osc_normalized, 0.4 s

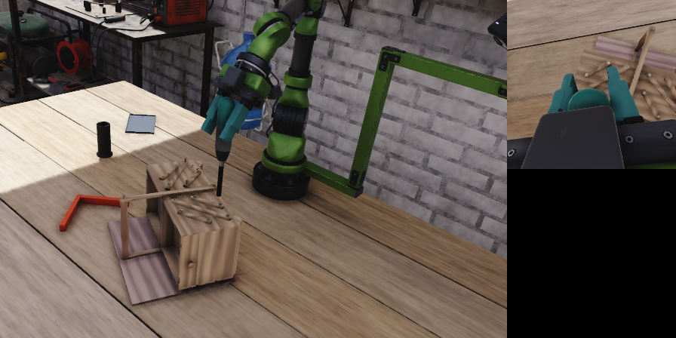R 413 99 335, 62 1 -79, 1 -100 0, 37. Camera 1016 626 708, -71 -51 -49, -63 77 12

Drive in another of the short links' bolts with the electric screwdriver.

[-0.011, -0.408, 0.019, 0.000, 0.000, 0.000, 0.42]
